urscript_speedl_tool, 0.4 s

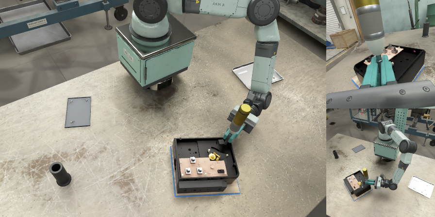R 284 712 430, -64 4 -76, -76 -1 64, 10. Camera 829, 6 80 60, 100 -8 0

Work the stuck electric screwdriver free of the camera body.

speedl(in_tool([0.000, 0.000, 0.000, 0.00, 0.00, 0.00]), a=5)
rq_move(255)
